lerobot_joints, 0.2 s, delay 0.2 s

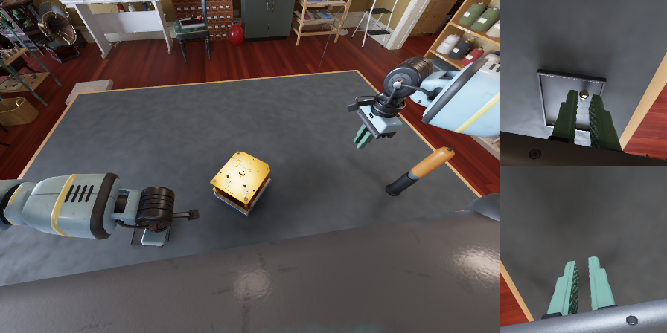R joints 101 66 -84 96 -95 87 -58, 491 -415 173, 0 0 -100, 100 -3 0, 14. L joints 100 40 -117 122 -120 87 -7, 349 237 31, 5 34 -94, -99 14 0, 15. Torso joints 450. Camera 160 -11 593, 57 -9 -82, -15 -99 0
{"right_j1.pos": 101.1, "right_j2.pos": 65.8, "right_j3.pos": -84.2, "right_j4.pos": 96.2, "right_j5.pos": -94.8, "right_j6.pos": 87.0, "right_j7.pos": -57.9, "right_grip.pos": 12, "left_j1.pos": 100.2, "left_j2.pos": 39.6, "left_j3.pos": -117.3, "left_j4.pos": 122.3, "left_j5.pos": -120.3, "left_j6.pos": 86.9, "left_j7.pos": -7.0, "left_grip.pos": 14, "t1.pos": 449.6}

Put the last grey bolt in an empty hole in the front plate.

{"right_j1.pos": 101.2, "right_j2.pos": 65.8, "right_j3.pos": -84.2, "right_j4.pos": 96.2, "right_j5.pos": -94.7, "right_j6.pos": 87.1, "right_j7.pos": -57.9, "right_grip.pos": 12, "left_j1.pos": 99.6, "left_j2.pos": 39.5, "left_j3.pos": -118.3, "left_j4.pos": 121.3, "left_j5.pos": -121.4, "left_j6.pos": 85.7, "left_j7.pos": -7.0, "left_grip.pos": 14, "t1.pos": 449.2}
